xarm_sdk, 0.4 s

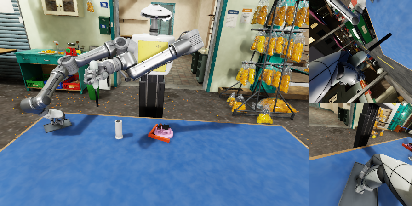R 477 -583 7, -23 -20 -95, -56 83 -4, 0, tips 19 44 122, 20 56 123, 7 49 68, -11 46 60. L 735 -233 396, 99 -8 -12, 10 98 15, 0, tips 19 -52 133, 17 -66 134, 7 -41 78, -10 -36 72. Base. Camera 1391 39 628, -90 -1 -43, -3 100 5
right.set_servo_cartesian([477.1, -582.7, 6.7, -177.5, -17.9, -147.0])
right.set_gripper_position(0)
right.move_thumb(18.6, 43.8, 121.8)
right.move_index(20.0, 55.7, 122.8)
right.move_middle(6.9, 48.5, 67.8)
right.move_ring(-10.7, 46.3, 60.1)
left.set_servo_cartesian([734.7, -233.4, 396.2, 127.1, 78.8, 121.7])
left.set_gripper_position(0)
left.move_thumb(18.8, -51.7, 133.2)
left.move_index(16.9, -65.8, 133.9)
left.move_middle(7.0, -40.5, 77.6)
left.move_ring(-9.6, -36.3, 72.0)
base.move(0.0, 0.0, 0.0)

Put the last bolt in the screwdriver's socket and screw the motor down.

right.set_servo_cartesian([481.6, -569.5, 20.0, -177.6, -17.5, -149.6])
right.set_gripper_position(1)
right.move_thumb(18.6, 48.8, 119.7)
right.move_index(20.7, 52.1, 120.5)
right.move_middle(6.9, 48.6, 67.8)
right.move_ring(-10.7, 45.6, 60.7)
left.set_servo_cartesian([734.6, -233.5, 396.6, 128.4, 78.7, 123.0])
left.set_gripper_position(4)
left.move_thumb(18.9, -54.6, 132.4)
left.move_index(17.1, -63.9, 133.4)
left.move_middle(7.5, -42.5, 74.7)
left.move_ring(-9.8, -39.8, 65.7)
